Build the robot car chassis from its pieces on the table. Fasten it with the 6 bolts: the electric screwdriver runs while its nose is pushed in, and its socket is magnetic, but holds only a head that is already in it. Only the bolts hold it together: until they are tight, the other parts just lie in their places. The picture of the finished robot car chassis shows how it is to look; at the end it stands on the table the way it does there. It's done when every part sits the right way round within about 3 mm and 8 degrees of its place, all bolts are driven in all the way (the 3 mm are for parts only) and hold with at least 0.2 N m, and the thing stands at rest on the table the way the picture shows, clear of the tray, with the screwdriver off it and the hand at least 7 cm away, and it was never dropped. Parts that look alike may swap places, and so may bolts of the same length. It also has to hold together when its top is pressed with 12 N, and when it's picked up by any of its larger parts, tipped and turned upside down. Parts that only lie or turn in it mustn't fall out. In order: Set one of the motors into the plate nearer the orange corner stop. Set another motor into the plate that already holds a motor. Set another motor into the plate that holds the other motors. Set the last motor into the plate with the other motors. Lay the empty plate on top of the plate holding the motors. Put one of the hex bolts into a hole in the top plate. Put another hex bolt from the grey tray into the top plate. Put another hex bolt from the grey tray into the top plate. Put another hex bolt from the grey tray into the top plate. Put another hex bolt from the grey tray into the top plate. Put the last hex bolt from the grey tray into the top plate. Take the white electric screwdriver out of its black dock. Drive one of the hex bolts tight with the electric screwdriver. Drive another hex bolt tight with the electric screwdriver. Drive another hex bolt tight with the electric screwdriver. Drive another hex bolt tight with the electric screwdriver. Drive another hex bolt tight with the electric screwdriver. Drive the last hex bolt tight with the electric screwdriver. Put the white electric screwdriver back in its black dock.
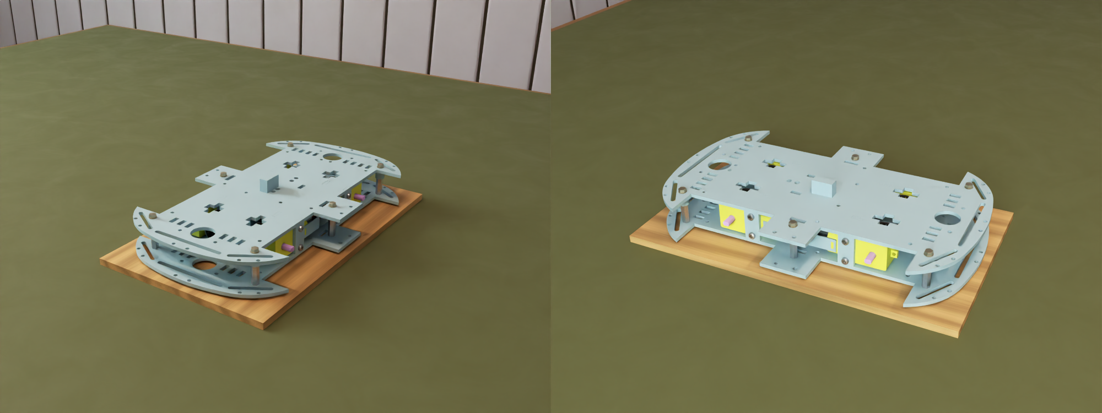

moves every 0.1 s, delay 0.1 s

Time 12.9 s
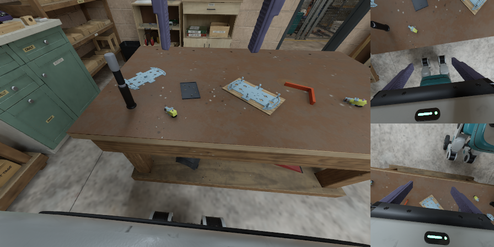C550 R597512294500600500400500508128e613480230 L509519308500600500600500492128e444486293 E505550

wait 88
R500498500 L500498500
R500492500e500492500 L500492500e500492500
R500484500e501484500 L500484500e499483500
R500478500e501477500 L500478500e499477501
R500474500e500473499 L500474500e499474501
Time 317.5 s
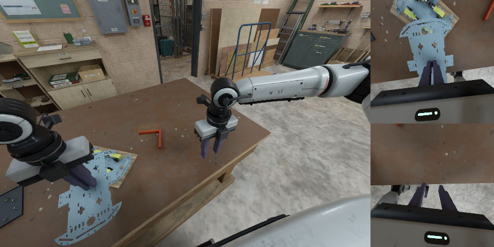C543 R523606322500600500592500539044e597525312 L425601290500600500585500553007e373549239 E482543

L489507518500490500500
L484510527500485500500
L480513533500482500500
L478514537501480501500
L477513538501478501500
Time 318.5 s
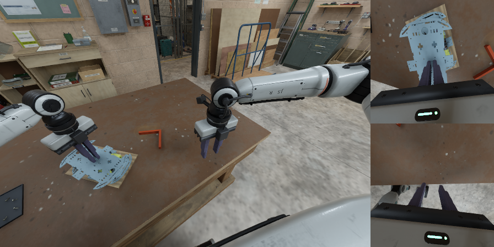C543 R523606322501600500592499539044e597525312 L405614323501600498535501594007e384554254 E482543

L491515515502491501500
L494516509501495501500
L497516505
L498515503501499500500
L499512501
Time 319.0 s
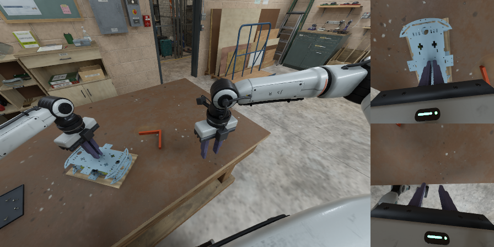C543 R523607322501600500592500539044e596525312 L401624330500600500523500597007e386557256 E482543

L499507500
L500502500
hold
hold
hold
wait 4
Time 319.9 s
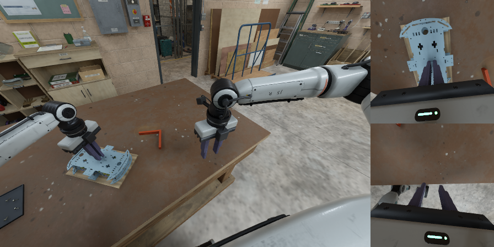C543 R523607322500600500592500539044e596525312 L400626330500600500522500598007e386558256 E482543

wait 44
L500500500
L501501500499500500500
L501503500
L500503500
hold
L499502500
L500502500500499500514
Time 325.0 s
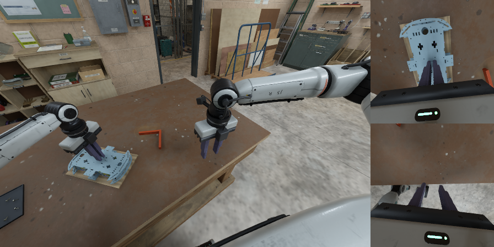C543 R523607322500600500592500539044e596525312 L400628330500600499522501597007e387559257 E482543

hold
L500500499
L500500498500500500497
L500500499
L500500502
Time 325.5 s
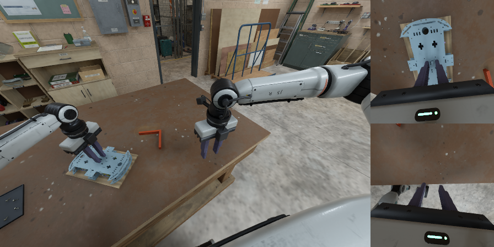C543 R523607322500600500592500539044e596525312 L400628330500600499521501598021e387559256 E482543

hold
L500499499500501500500
hold
L501500501
hold
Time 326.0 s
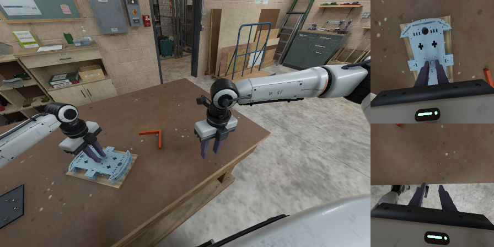C543 R523607322500600500592500539044e596525312 L400628330500600499522501597019e387559257 E482543

L501501499500499500500
hold
L500500501
L500500501
L500500498500501500500
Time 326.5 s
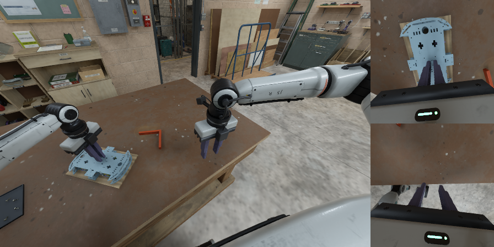C543 R523607322500600500592500539044e596525312 L401628330500600499521501598010e387559257 E482543

L500500497
L501500500
L502500501
L501500499500499500500
hold
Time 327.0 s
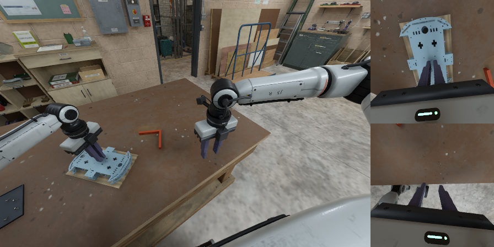C543 R523607322500600500592500539044e596525312 L401628329500600499522501598010e387559256 E482543

L500500501
L501500502
L500500501
L499500499500501500500
hold
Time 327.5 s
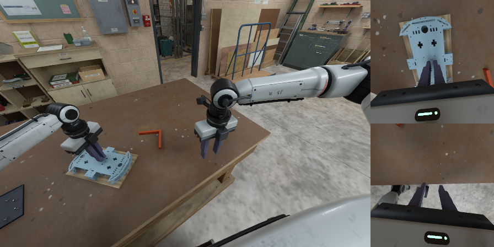C543 R523607322500600500592500539044e596525312 L401628330500600499521501598010e387559256 E482543

hold
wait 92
E504500
E522500
E553500
E587500
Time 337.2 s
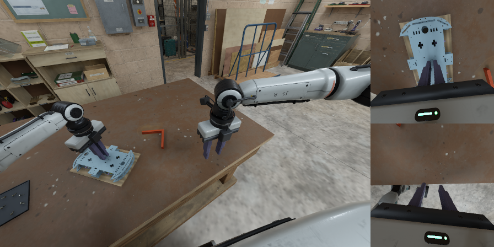C543 R528607321500600500594500534044e600525307 L406628334500600499527501596010e388559262 E485543

E614500
E628500
E626500
E610500
E580500
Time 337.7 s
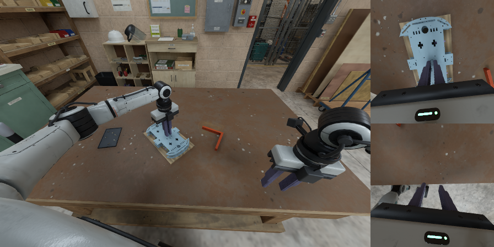C543 R578607283500600500595500467044e625525226 L492628370500600499582501558010e432559325 E524543

hold
hold
hold
hold
hold
hold
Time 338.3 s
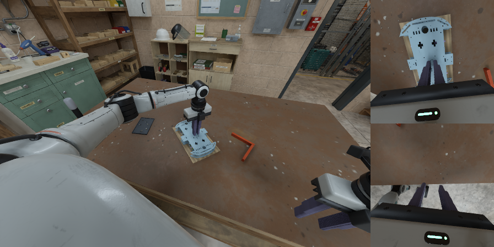C543 R585607270500600500588500453044e623525207 L514628369500600499590501544010e448559334 E533543

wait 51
L500500500500500500516
hold
hold
hold
L500498500
L500489500
L499479500500500500494
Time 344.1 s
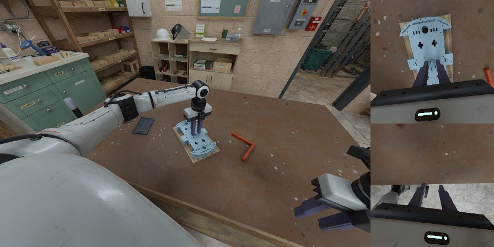C543 R585607270500600500588500453044e623525207 L514627369500600499590501544026e448559334 E533543

L491476501499503500500
L479479502499507500500
L465490505499512500500e469492501
L455501506498516500500
L450506507497518500500
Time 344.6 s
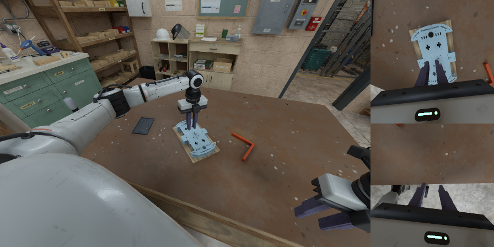C543 R585606270500600500588500453044e623525207 L505618371500600499594501534020e439554335 E533543

L450505508497518500500
L451504509498518500500
L451505510498518499500
L451505510498518499500
L450506508498518500500
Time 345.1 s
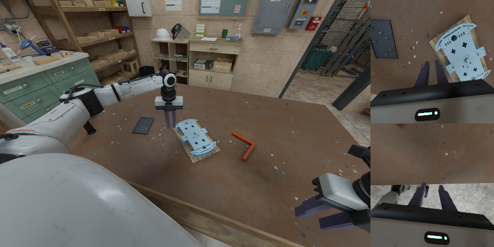C543 R585606270500600500588500453044e623525206 L474620376500600494600500497020e416552330 E533543

L450506508498518500500
L450506507498518499500e478492490
L450505507498518499500
L449505507498517499500
L454508507498516499500
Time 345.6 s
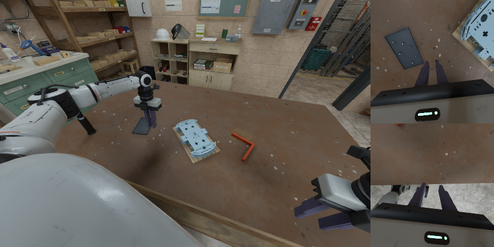C543 R585607270500600500588500453044e623526207 L446624380499600491593497463020e404550324 E533543

L461511506498514499500
L473515504499510500500
L484516503500506500500
L492517501
L497516501
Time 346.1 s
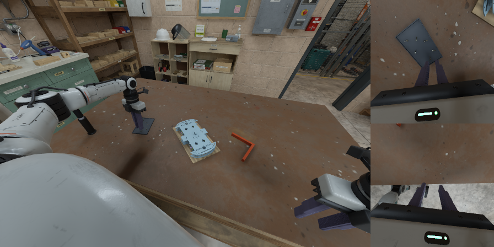C543 R585607270500600500588500453044e623526207 L430632382499599488584494446020e402551322 E533543

L499510500
L500503500
hold
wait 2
L500500500
hold
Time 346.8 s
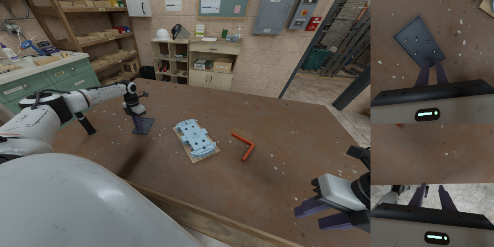C543 R585607270500600500588500453044e623526207 L430635382499599488584495446020e402552322 E533543

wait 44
L500501500499500500494
L500502498497497501500
L500503496496494503500
L499503497497495503504
L500504499
L500504500500500500500
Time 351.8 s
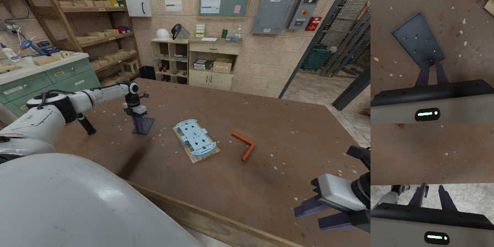C543 R585607270500600500588500453044e623526207 L430637381497599484587495451020e405554324 E533543

L500503500
L500502500500500500515
L500502500
L500502500500500500485
hold
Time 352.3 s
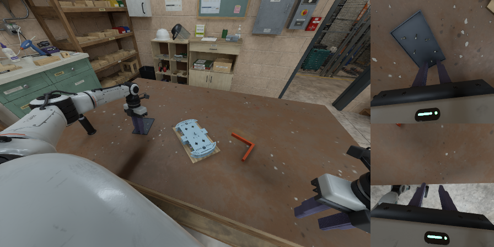C543 R585607270500600500588500453044e623526207 L430638381497599484587495451029e406554324 E533543

hold
hold
hold
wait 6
Le499511497
hold
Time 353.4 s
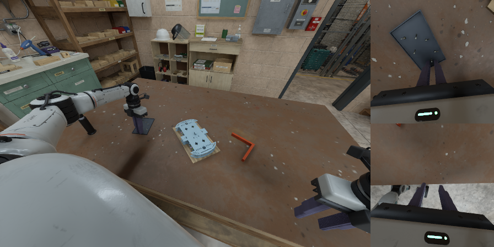C543 R585607270500600500588500453044e623526207 L430638381497599484587495451014e406556324 E533543

L499500500500500500486
hold
hold
hold
hold
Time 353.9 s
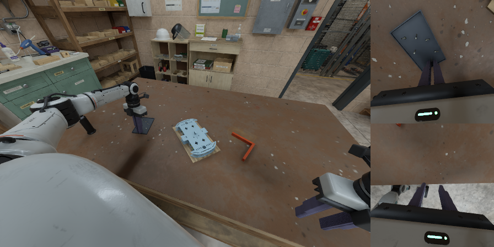C543 R585606270500600500588500453044e623525206 L430637381497599484587495451006e405556323 E533543

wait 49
L500497499
L501488499500499500500
L502478499500494500500
L506472499501484500500
L511474500501475501500
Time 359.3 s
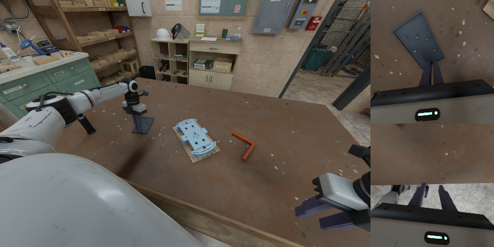C543 R585606270500600500588500453044e623525206 L430630381498599484591495458006e403553322 E533543

L513482501501471501500
L514489501501470500500
L513492502500469500500
L514494502500469500500
L514494502500469500500
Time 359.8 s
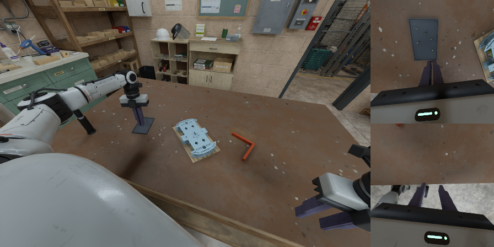C543 R585606270500600500588500453044e623525206 L438622382505599487599497513006e403552323 E533543

L513494501499469499500
L513494501499470499500
L513494501498470499500e498496500
L514494501498469499500
L514494501498469499500
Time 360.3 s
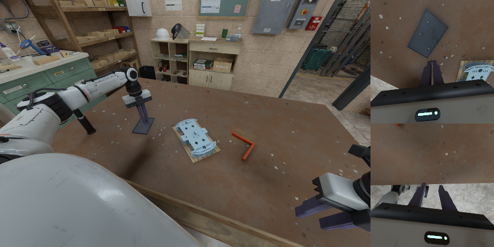C543 R585605270500600500588500453044e623525206 L445618382513599490575497567006e402551322 E533543

L514494500497470499500
L514494501496470497500
L516495501496470496500
L517495501497470493500
L520495502497472489500
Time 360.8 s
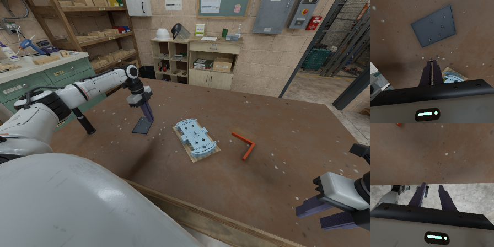C543 R585605270500600500588500453044e623525206 L454615382523597494525500597006e400551321 E533543

L524495503498475484500
L528497504500478479500
L531497504501483475500
L532497504503488472500
L531498503505491470500
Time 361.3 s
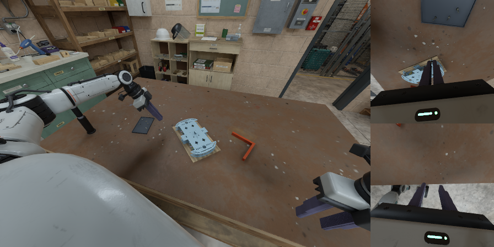C543 R585605270500600500588500453044e623525206 L469613384557582507484502599006e392550314 E533543

L529498503507494470500
L526498504509495470500
L526500503509496471500
L522503504508497473500e510550487
L517506504506497477500e517559484
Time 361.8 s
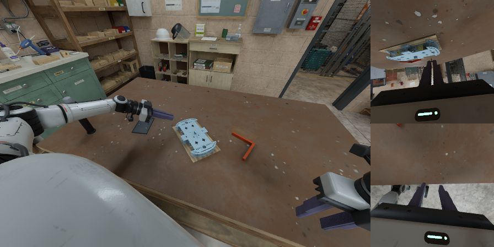C543 R585605270500600500588500453044e623525206 L484612386590538523475500597006e391563308 E533543

L511510502504498482500e520552484
L509512501503499488500e521542488
L506514500502499492500
L504515500501499496500e518523493
L503513500501500498500
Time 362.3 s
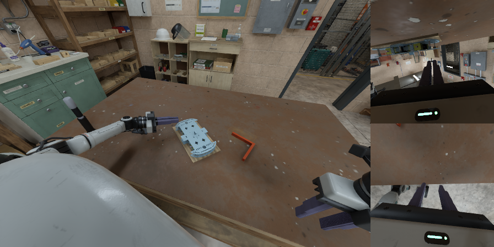C543 R585606270500600500588500453044e623525206 L489619387595511528472501596006e402585302 E533543

L501508499
hold
hold
hold
hold
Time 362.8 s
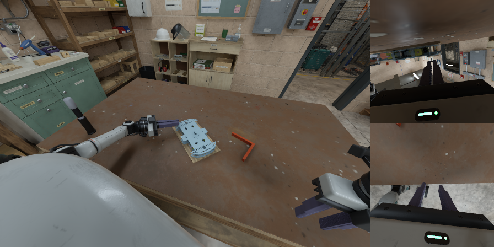C543 R585606270500600500588500453044e623525206 L490622387596510527472501596006e404587302 E533543

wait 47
L501502500
L501505501
L500506501
L500505500
L501504500
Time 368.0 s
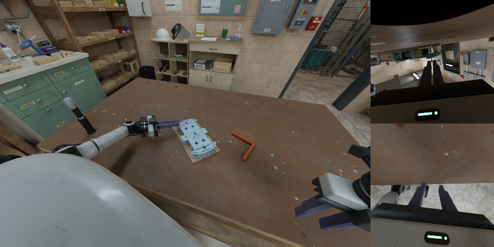C543 R585606270500600500588500453044e623525206 L490624387596510527472501596006e405588302 E533543

L501503501
hold
L499500501
hold
L498500500
